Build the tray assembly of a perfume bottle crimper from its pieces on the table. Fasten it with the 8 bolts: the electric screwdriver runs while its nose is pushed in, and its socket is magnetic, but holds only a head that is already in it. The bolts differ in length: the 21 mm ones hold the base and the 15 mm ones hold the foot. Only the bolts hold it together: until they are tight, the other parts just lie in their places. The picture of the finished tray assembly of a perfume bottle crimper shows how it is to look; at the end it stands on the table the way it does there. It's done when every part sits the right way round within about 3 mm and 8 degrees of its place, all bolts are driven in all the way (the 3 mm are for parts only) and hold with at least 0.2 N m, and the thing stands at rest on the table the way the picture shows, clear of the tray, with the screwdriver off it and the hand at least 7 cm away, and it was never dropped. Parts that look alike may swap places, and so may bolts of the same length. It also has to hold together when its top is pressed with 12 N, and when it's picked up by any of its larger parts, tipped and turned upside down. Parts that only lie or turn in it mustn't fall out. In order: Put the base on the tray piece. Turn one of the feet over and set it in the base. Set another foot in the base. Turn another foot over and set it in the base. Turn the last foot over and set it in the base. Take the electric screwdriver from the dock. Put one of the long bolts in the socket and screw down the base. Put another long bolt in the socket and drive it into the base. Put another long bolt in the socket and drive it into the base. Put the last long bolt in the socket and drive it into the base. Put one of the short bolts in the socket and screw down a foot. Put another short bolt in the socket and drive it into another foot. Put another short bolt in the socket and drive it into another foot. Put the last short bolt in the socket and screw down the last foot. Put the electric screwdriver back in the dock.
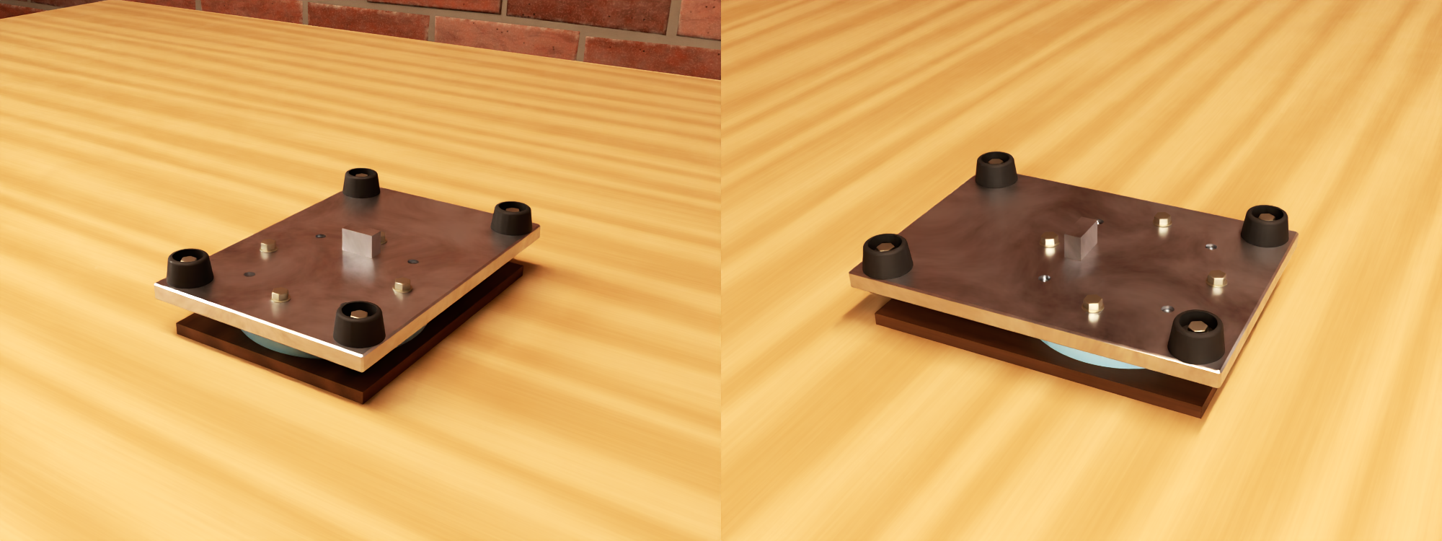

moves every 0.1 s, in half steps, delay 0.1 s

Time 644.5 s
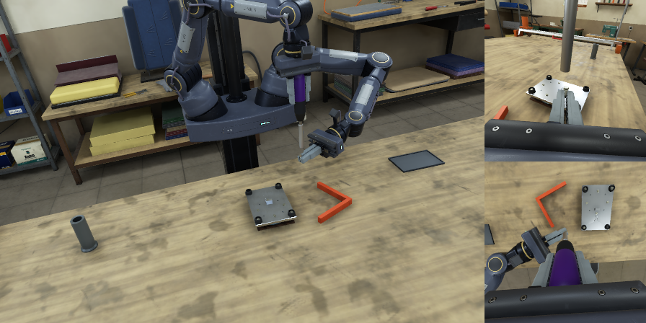C530 R529596488499600499403499476032e468526536 L528644489417517447446499584003e614608585

R491528505
R493526503
R493522503
R493518505
R495514505 L498496502
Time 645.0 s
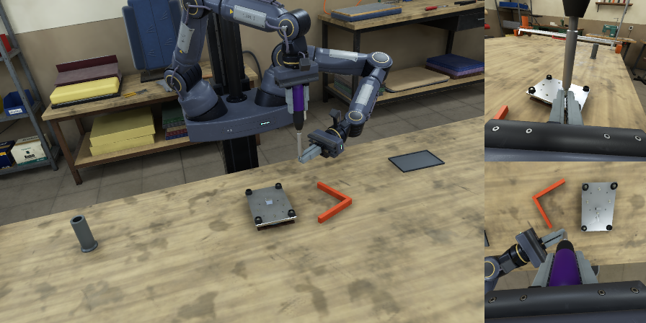C530 R527603489500600498403500476032e467526536 L528645489417517447446499584003e614608585

R495514503
R495514503
R495512503
hold
R495504503
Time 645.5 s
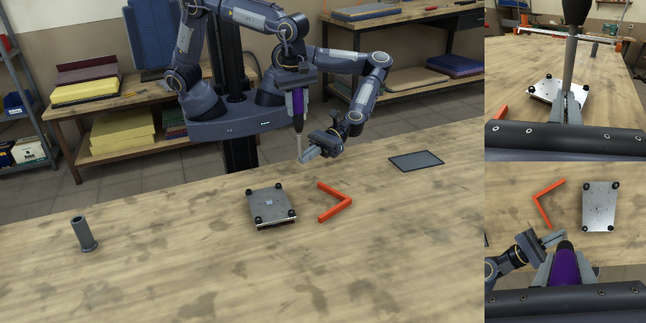C530 R527605489500600498403500476032e467526535 L528645489417518447446499584003e614608584

R495502503
R495498503
R497498504
R497498504
R497498504
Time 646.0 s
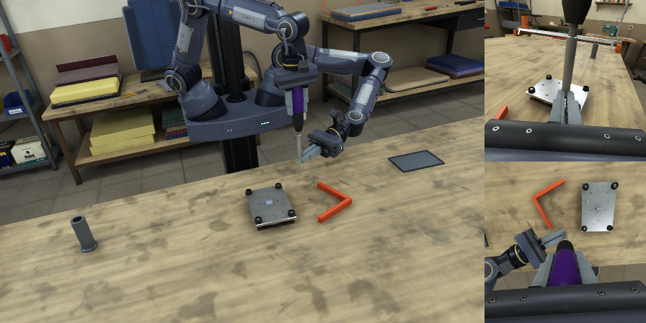C530 R527604489500600498403499476032e467526536 L528644489417517447446499584002e614608585

hold
hold
hold
hold
hold
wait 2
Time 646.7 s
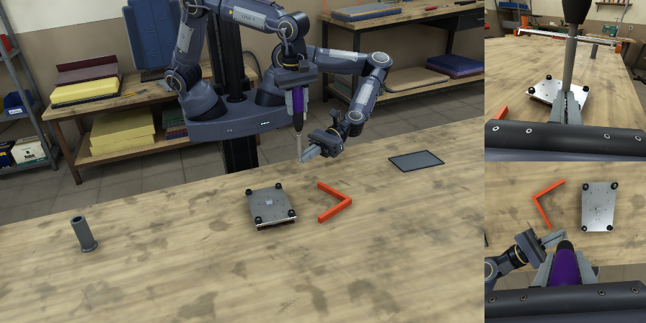C530 R527604489500600498403499476032e467526536 L528644489417517447446499584002e614608585

hold
hold
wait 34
L498498502500500500515
hold
hold
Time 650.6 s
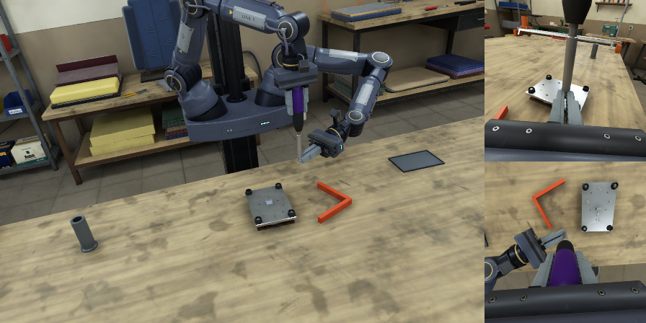C530 R527604489500600498403499476032e467526536 L528644489417517447446499584003e614608585

hold
hold
hold
hold
hold
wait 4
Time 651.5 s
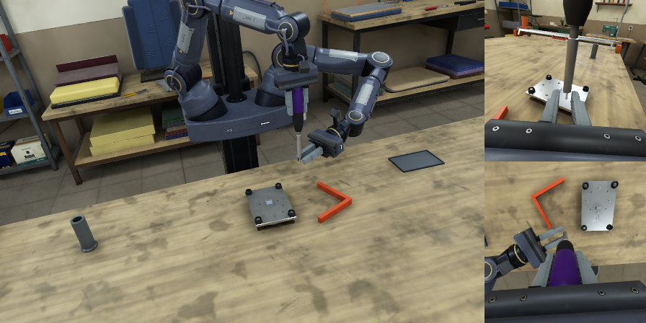C530 R527604489499600499403499476032e467526536 L528644489417517447446499584018e614608585

R496496499
R490494496
R483492495
R467494492 L494500499501500496500
R451500490 L487504496503500494500
R435508487 L469512489508500489500
